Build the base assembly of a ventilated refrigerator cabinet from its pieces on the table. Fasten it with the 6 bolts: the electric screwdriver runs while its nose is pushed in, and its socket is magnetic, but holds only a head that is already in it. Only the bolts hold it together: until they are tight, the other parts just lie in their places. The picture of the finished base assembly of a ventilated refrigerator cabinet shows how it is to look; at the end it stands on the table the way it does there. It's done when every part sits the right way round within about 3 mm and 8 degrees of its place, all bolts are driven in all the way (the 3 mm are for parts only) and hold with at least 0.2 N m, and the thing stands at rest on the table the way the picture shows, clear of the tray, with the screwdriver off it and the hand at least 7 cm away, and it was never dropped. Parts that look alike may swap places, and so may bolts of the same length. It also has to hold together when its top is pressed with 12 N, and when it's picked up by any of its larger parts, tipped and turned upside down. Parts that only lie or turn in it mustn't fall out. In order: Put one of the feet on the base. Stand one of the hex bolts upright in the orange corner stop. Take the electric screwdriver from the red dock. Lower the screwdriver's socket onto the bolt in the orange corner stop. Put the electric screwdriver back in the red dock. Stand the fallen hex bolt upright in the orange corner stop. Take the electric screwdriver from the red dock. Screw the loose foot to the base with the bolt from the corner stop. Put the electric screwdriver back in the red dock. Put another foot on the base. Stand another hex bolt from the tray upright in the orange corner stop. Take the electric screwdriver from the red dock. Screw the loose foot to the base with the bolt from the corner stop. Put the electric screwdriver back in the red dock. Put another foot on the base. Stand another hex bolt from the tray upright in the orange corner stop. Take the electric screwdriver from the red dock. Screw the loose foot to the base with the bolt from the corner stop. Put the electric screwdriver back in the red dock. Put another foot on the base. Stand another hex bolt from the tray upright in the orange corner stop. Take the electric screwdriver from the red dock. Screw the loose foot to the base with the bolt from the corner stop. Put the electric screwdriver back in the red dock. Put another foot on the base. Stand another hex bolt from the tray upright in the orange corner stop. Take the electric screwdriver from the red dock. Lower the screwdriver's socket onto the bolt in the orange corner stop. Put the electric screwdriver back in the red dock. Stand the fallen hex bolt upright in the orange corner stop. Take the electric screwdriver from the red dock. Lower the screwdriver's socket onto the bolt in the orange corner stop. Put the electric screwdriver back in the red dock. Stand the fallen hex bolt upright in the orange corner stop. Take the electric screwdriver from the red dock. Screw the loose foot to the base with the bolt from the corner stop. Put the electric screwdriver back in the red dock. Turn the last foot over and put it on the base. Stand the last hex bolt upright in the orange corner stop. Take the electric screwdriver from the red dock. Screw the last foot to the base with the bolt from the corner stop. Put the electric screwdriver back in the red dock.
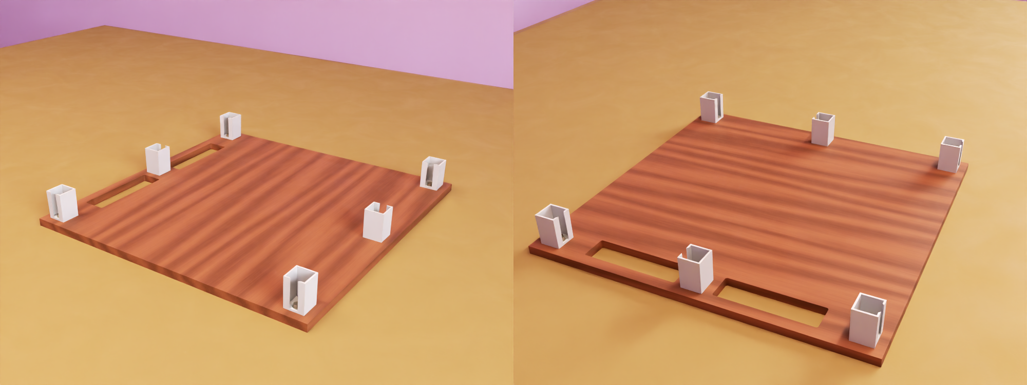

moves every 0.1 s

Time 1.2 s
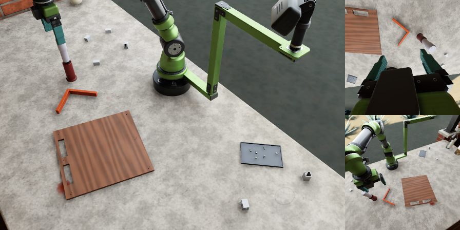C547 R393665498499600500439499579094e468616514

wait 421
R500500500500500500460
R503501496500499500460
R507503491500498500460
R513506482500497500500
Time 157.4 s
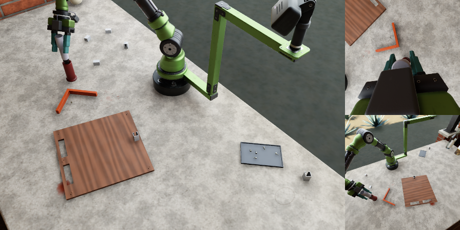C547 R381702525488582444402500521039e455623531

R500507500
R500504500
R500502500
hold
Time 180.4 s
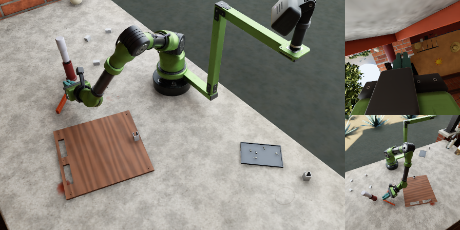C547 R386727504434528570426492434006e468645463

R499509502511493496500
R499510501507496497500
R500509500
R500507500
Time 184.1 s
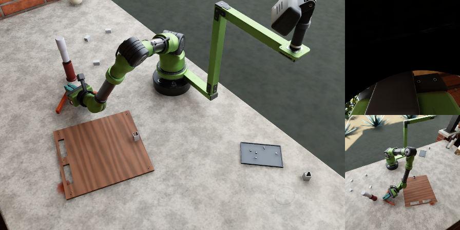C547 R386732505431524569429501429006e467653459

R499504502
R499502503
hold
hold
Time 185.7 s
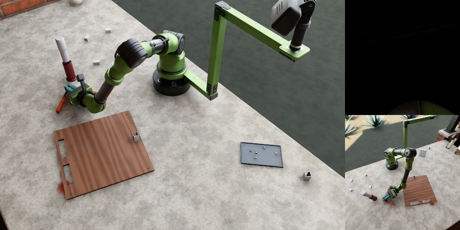C547 R385733506432524569429501429006e466654458

hold
hold
hold
hold
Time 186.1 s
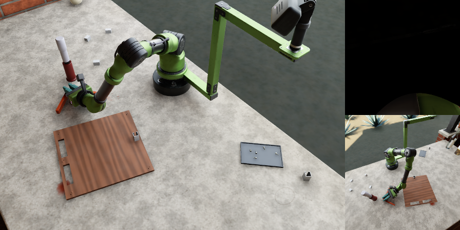C547 R385734506432525569429500429020e466654459

hold
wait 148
R501499500
R501498499
R502496499
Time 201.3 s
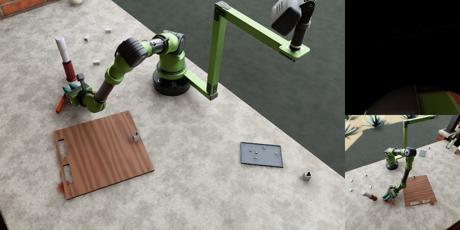C547 R385733506432525568429500429020e466653459

R503492498
R506487499499501500540
R511483504495502498540
R516481510490503496540
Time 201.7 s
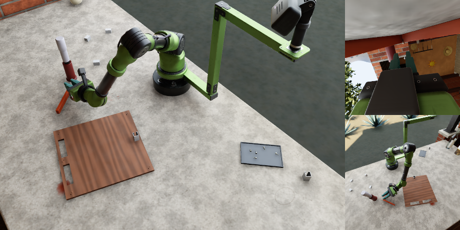C547 R389727507433530568428498431027e469646462

R520482518486506495540
R524484525482508494528
R526485528480509493500
R525486529479511492500
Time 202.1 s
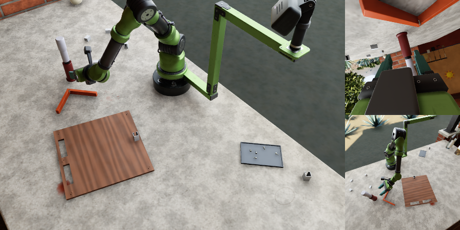C547 R399720517445554564420488442062e474626480

R523488528478511491500
R520488526478511492500
R516488524479512492500
R512488522479512491500
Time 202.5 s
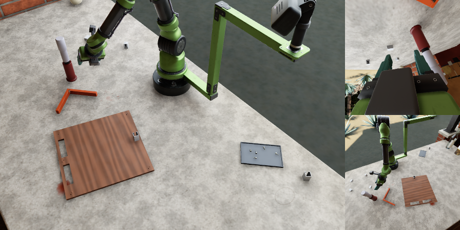C547 R407714528464579549409482462062e481613506

R508489519479511492500
R504490517479511492500
R500490515478511492500
R496490513478510493500
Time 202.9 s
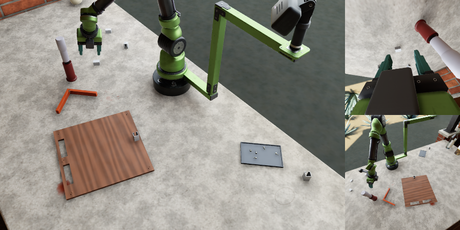C547 R408709536480595525403484483062e484611517

R491491511477509494500
R487491509477509494500
R484490507477509495500
R481490505476508496500
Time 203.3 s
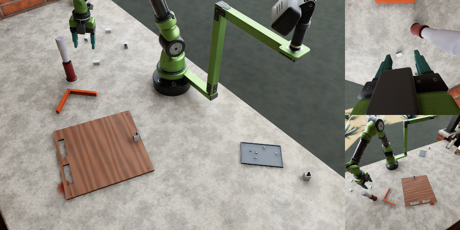C547 R403705540490599494400490502062e475613517

R477491504476508498500
R474490503476508499500
R474490501476507499500
R475490500477507500500
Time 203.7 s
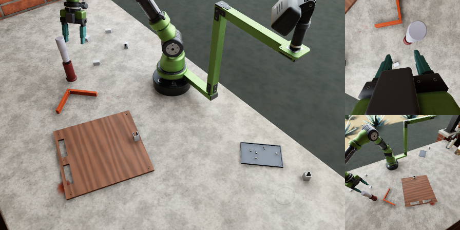C547 R392701541490591460401496516062e459620523

R478493495481506500500
R482497490486504500500
R487501487492502500500
R492504486496501500500
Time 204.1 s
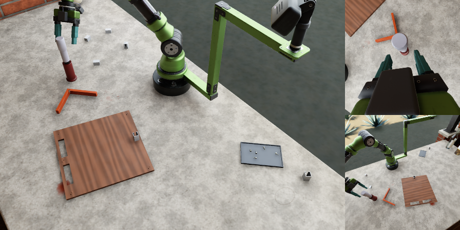C547 R384700537488582445402500521062e451625527

R496504488
R498503493
R499501497
hold
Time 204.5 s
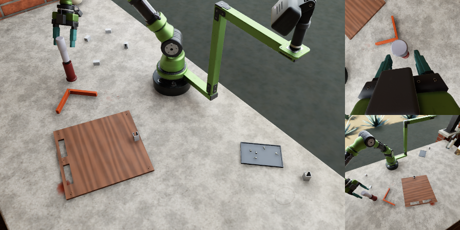C547 R384701534488582444402500521062e451625526

R500500499
hold
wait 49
R500501499
R499502496
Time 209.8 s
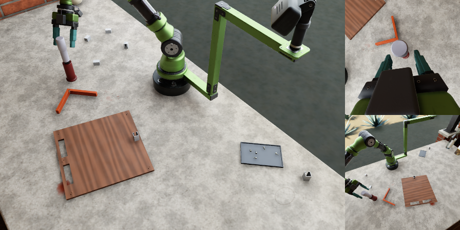C547 R384701534488582444402500521062e451625526

R498503492e498501494
R497505488
R496506485
R496506485
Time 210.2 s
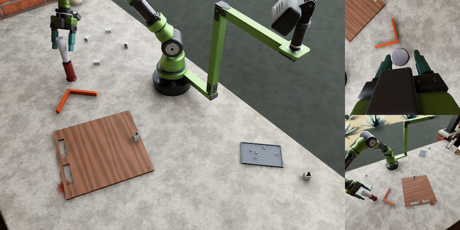C547 R382703529488582444402500521062e450626524

R498505487
R499504491
R499502495
R499501498
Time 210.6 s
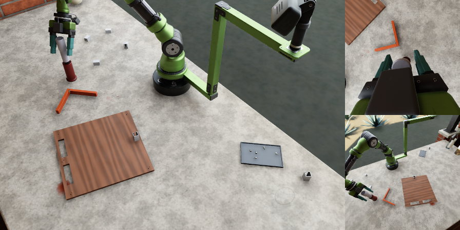C547 R382704525488582444402500521062e450626522

hold
hold
R500500500500500500460
R500500500500500500460
R500500500500500500460
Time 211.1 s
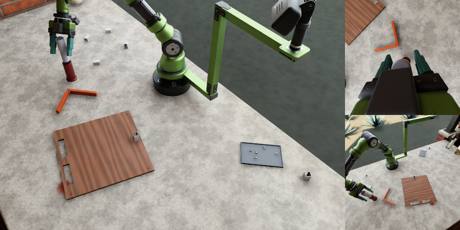C547 R381705525488582444402500521055e450626522

R500500500500500500460
R500500500500500500460
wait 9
R500498500
R500495500
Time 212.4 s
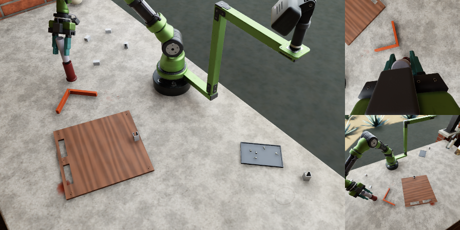C547 R381704525488582444402500521039e450626522

R500489500
R500482500
R500476501
R500471501
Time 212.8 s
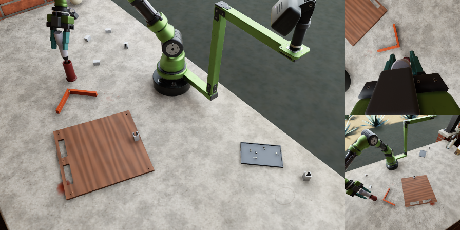C547 R382696525488582444402500521039e453624522

R500467500
R500465499
R501465495499499500500
R503468489498497499500
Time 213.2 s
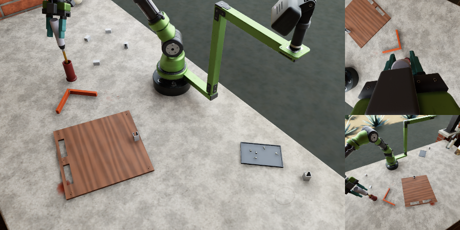C547 R382681523489582443402500520039e457621522

R504478480498495498500
R505489472498494498500
R506504465499493499500e504498487
R507518464501493501500
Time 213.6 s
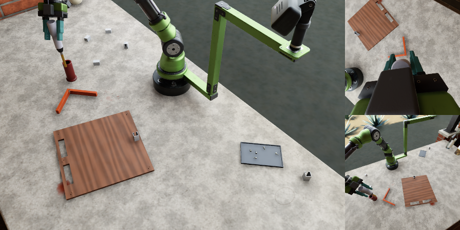C547 R384680510496581441401503511039e459620520

R506529467502494502500
R505534474502496502500
R503532481502497501500
R502527488
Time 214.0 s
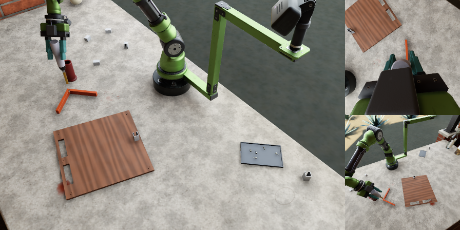C547 R386693500497582443400500505039e459620515

R501518494501499501500
R500510498
R500505500500500500500
hold
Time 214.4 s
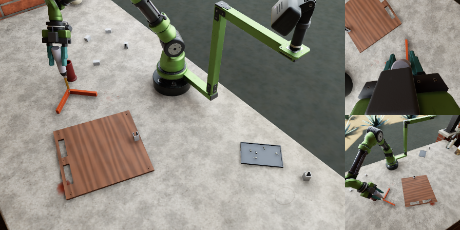C547 R386698499497582443400499504039e458621514

hold
hold
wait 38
R500501499
R500503499
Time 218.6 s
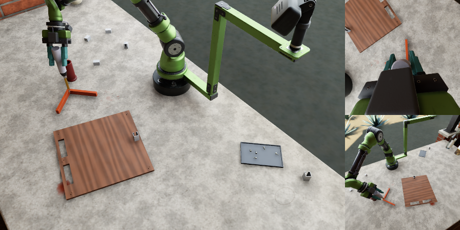C547 R386698499497582443400499505039e458621514

R501505499
R501505499
R500503499
R500502500
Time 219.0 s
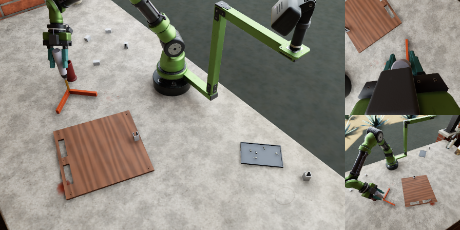C547 R386700498497582443400499505039e457621514

R500503500
R500505501
R500505501
R500504501
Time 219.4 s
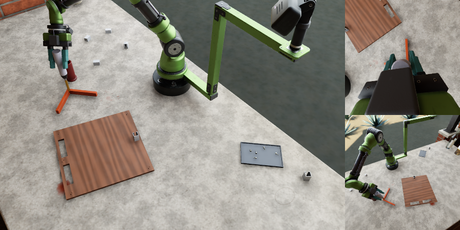C547 R386701498497582444400499504039e457622514

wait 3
R500502501
R500500501500498500500
R501499501500495500500
R501500500500492500500
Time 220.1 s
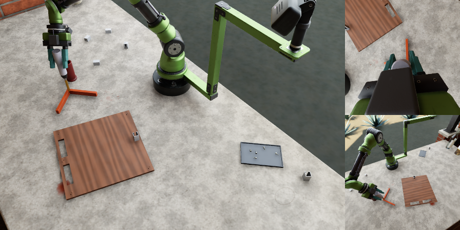C547 R386701499499582443400499501039e456622514

R502500500500490500500
R502500500500488500500
R502500501500488500500
R502499501500489500500
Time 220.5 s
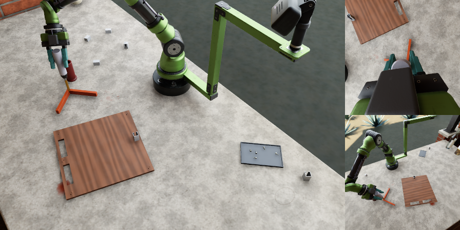C547 R387701499509582444401500484039e452624515

R502499500500490501500
hold
R500499500
hold
hold
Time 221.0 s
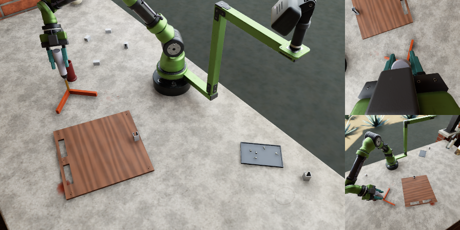C547 R388701499513582445403499475039e451625516

hold
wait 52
R500497500
R500494500
R501489499
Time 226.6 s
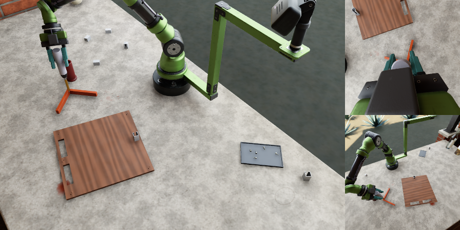C547 R388700499513582445403499476039e452625516

R505485496500499500500
R511482490500498500500
R519482483501497499500e518489492
R527483476501496499500
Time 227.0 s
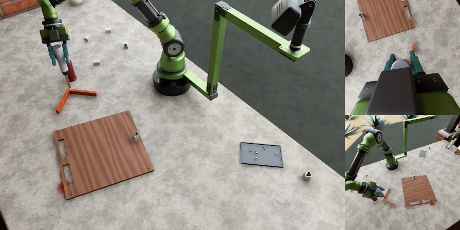C547 R393693494515583446404500473039e457621514

R533485470501494500500
R537487467501494500500
R539489466500494499500
R540490466500494499500
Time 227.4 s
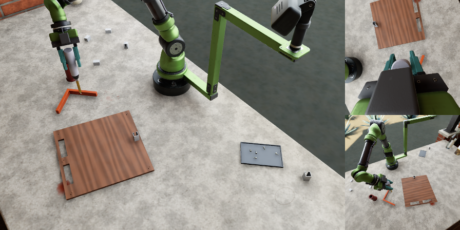C547 R409688480519583448406500465039e471615513

R541491466500494500500
R541493466500494500500
R541494467500494500500
R541495468500494500500
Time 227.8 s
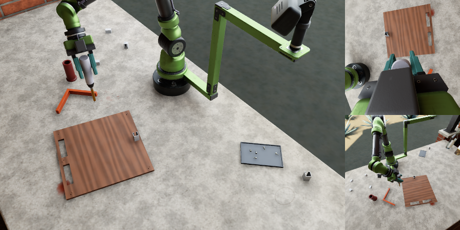C547 R427685466524583450410500457039e483611515

R542497468500493500500
R543499468499493500500
R543500468499494500500
R543501469500494500500
